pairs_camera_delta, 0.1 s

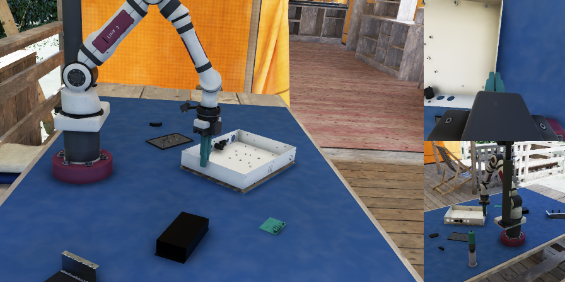R -22 63 1268, -8 93 35, -61 24 -76, 1. Camera 557, 8 -93 -35

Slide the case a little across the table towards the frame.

position x=-4 y=+1 z=-3 rotation rx=+0.0 ry=+0.0 rz=-0.1 grip=-1
